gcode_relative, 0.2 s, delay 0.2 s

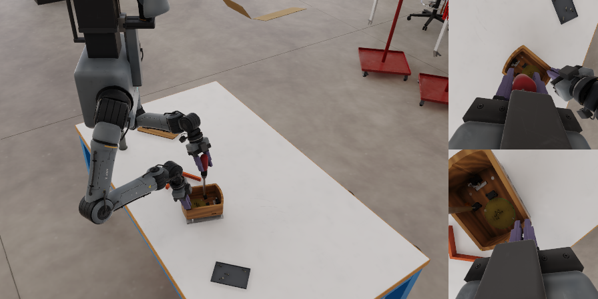R 284 -174 866, 27 -5 -96, -18 -98 0, 8. L 367 -80 1011, 29 -36 -89, -79 -61 -1, 39. Base. Camera 326 -1477 2277, 7 76 -64, 100 -7 3

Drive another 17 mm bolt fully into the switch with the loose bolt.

T1 G91 G1 X0.0 Y0.0 Z0.0 A0.0 B0.0 C0.0 S9.0
T2 G91 G1 X0.1 Y-0.5 Z-0.1 A0.3 B0.4 C0.0 S0.3
